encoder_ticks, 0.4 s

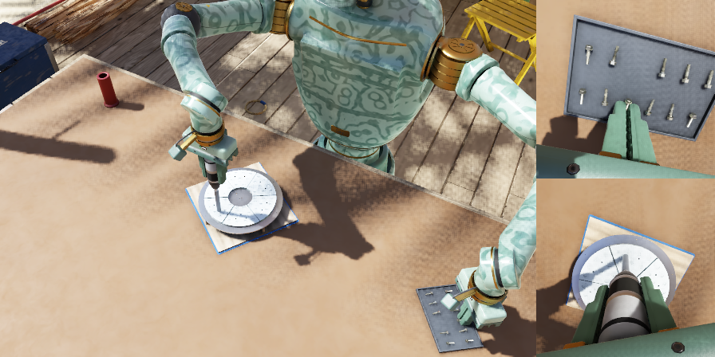R joints 121 24 -104 79 139 -105 84, 597 -134 178, 0 1 -100, 1 -100 -1, 33. L joints 104 63 -108 76 -111 86 -64, 553 478 15, 0 0 -100, -78 -62 0, 2. Torso joints 202. Base. Camera 1157 340 976, -57 -34 -75, -51 86 0
3426,2325,869,2943,3630,857,3007,33,3235,2764,821,2910,790,3025,1315,2,202,0,0,2048

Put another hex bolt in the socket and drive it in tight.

3417,2326,869,2945,3620,865,3005,23,3258,2781,828,2940,791,3047,1308,5,202,0,0,2048
